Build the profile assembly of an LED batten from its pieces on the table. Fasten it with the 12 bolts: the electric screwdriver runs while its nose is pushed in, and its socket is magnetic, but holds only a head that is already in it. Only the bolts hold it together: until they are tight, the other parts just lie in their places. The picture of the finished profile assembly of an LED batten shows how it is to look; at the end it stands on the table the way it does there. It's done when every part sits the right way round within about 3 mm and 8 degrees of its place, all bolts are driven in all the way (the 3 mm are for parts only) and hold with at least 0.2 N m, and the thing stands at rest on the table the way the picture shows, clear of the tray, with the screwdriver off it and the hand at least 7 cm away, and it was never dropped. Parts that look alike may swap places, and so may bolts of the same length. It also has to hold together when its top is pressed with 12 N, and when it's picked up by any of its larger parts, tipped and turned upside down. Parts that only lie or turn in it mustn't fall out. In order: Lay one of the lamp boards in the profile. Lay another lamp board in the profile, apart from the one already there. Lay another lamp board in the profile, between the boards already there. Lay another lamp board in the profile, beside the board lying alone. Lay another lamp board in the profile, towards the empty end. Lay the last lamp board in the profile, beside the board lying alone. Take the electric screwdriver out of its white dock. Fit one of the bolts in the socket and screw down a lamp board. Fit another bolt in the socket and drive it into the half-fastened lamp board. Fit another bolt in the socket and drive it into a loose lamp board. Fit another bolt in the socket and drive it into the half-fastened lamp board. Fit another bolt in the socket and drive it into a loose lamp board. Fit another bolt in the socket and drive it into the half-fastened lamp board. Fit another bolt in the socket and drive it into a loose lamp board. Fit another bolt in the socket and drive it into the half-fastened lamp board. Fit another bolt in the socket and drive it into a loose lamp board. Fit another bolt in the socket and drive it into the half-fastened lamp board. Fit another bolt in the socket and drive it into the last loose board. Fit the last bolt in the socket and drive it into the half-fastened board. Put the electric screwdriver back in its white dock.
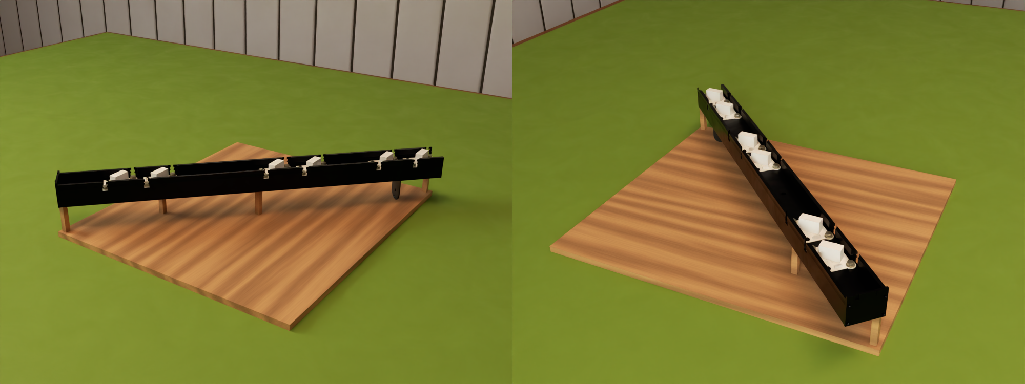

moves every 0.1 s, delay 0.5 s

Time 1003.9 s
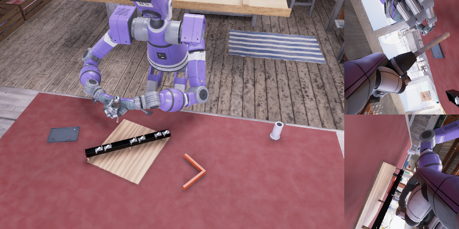C544 R428749501519526405598500519000t518539606i519551608m507545564r490542557e381733613 L427724478433523429574517435000t536435602i520464570m505465569r491468565e535739532

L491494514500517500500r499489487
L493500514505518501500
L494503512507517502500
L495502510506514502500
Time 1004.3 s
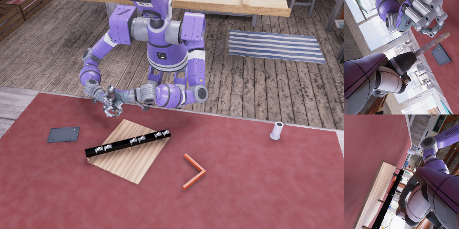C544 R428749501519526405598500519000t518539606i519551608m507545564r490542557e381733613 L421715484423518439562499421000t536435602i520464570m505465569r491468565e532732525

L496501507504509501500
L498500504502505500500
L500500502501502499500
hold
